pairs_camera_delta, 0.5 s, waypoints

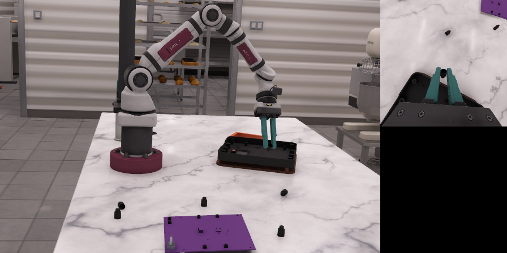R 255 57 1601, 1 94 -34, -98 -5 -18, 15. Camera 498, 5 -97 -22

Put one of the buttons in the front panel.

position x=+4 y=-4 z=+45 rotation rx=-21.2 ry=+1.0 rz=-3.8 grip=-5
